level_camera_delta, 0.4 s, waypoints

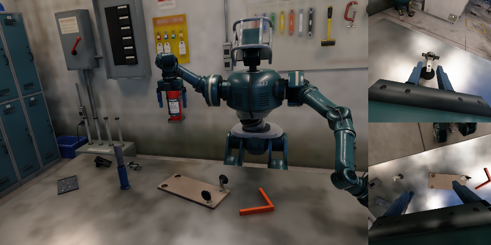R -85 322 1216, 0 100 0, 94 0 -34, 110. L 658 632 763, 82 55 -11, -13 -1 -99, 36. Base. Camera 677, -3 32 95, 100 10 0

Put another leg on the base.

R500500500 L526519495500500500500
